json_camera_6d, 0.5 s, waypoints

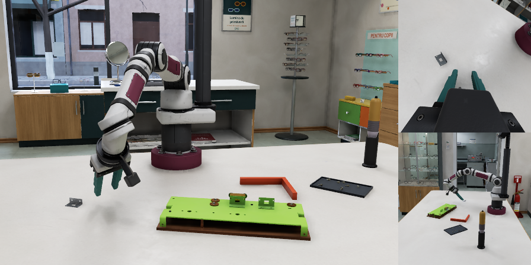R -226 134 999, -25 61 75, 81 -29 51, 34. Camera 385, 1 -98 -20
{"arm": {"position": [-0.226, 0.134, 0.999], "rotation": [-0.532, -0.737, 0.417, 0.808, -0.295, 0.510], "gripper": 0.034}}

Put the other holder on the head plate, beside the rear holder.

{"arm": {"position": [-0.266, 0.127, 1.007], "rotation": [-0.826, -0.200, 0.527, 0.530, -0.594, 0.605], "gripper": 0.034}}
